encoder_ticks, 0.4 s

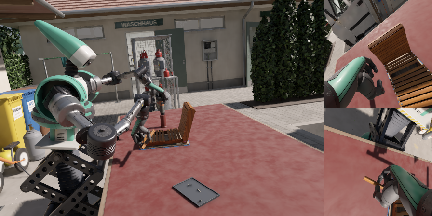R joints 60 49 -56 124 80 -100 -85, 386 -141 77, 42 -15 -90, -78 45 -44, 0, tips 18 36 106, 19 53 108, 6 45 63, -10 43 56, -22 42 51. L joints 104 60 -85 122 69 -79 64, 494 158 200, -10 -5 -99, -100 1 10, 12, tips 17 -28 107, 18 -67 108, 6 -43 74, -10 -40 66, -21 -39 59. Torso joints 197. Base. Camera 358 -1144 481, 12 97 -22, 99 -14 -9
2728,2603,1408,3463,2956,912,1078,0,18,36,106,19,53,108,6,45,63,-10,43,56,-22,42,51,3234,2731,1085,3441,2837,1144,2781,12,17,-28,107,18,-67,108,6,-43,74,-10,-40,66,-21,-39,59,197,0,0,2048

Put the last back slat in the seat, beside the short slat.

2798,2452,1272,3553,2634,901,1190,0,18,40,105,20,49,105,6,45,63,-10,43,56,-21,41,51,3250,2592,1111,3349,2920,1083,2828,13,18,-27,107,18,-67,108,6,-43,74,-10,-40,65,-21,-39,60,199,0,0,2048
